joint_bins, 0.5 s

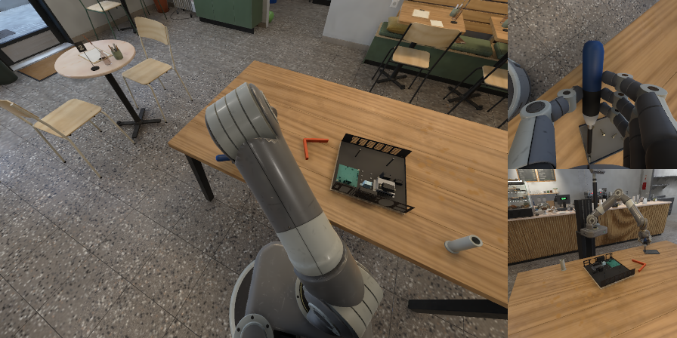R joints -57 46 -39 102 56 65 -75, 542 382 67, -4 46 -89, 84 49 22, 26, tips 0 -26 176, 30 22 177, 0 23 178, -30 23 178. Torso joints 691. Base. Head 12 56. Camera 10 172 788, 55 12 -83, 21 -98 0

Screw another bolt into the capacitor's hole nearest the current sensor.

128 129 128 128 128 127 129 18 128 128 128 128 128 128 128 127 127 128 128 128 128 128 128 128 128 128
